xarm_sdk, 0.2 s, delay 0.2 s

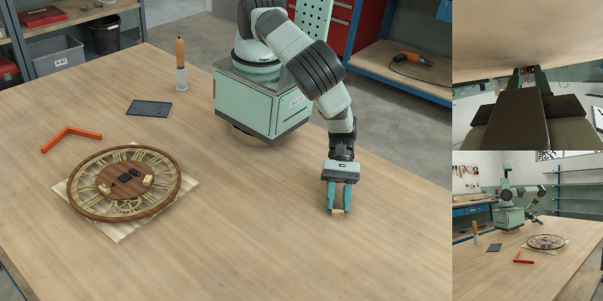R 133 389 19, 68 48 -56, -58 82 0, 31. Camera 889 698 791, -57 -54 -62, -70 71 2
arm.set_servo_cartesian([133.3, 389.2, 18.7, 179.8, 56.1, -144.8])
arm.set_gripper_position(277)

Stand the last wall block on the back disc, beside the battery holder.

arm.set_servo_cartesian([133.3, 389.3, 20.8, 180.0, 55.6, -144.7])
arm.set_gripper_position(1)
